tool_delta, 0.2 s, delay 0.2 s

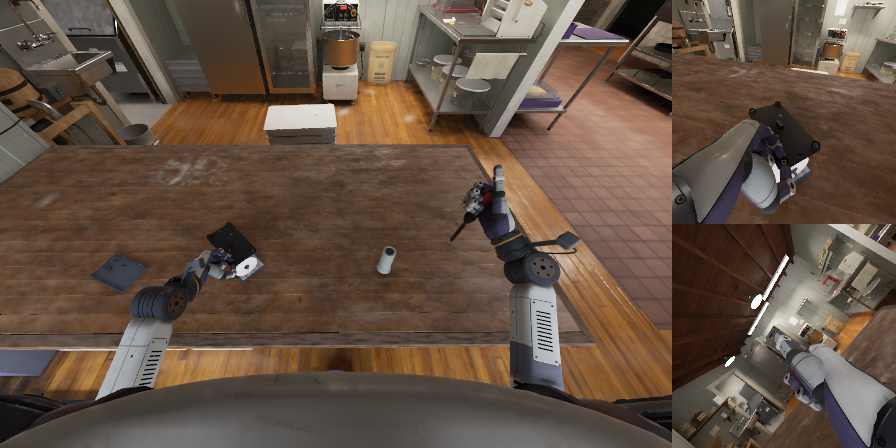R 293 364 388, -87 -21 44, 47 -16 87, 0, tips 68 94 80, 22 40 75, 5 33 60, -12 30 58, -27 40 69. L -302 603 316, 53 77 35, 54 1 -84, 4, tips 18 -33 106, 18 -60 107, 6 -44 69, -10 -41 61, -21 -40 55. Base. Head 0 52. Camera 697, 0 79 61, 100 0 0

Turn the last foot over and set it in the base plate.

R500500500500500500500t497502500i500500497m500502496r500501497l500501499 L498500502500500500497t499498499i500503498m500500499r500500500l500500500 B500500500 E500500
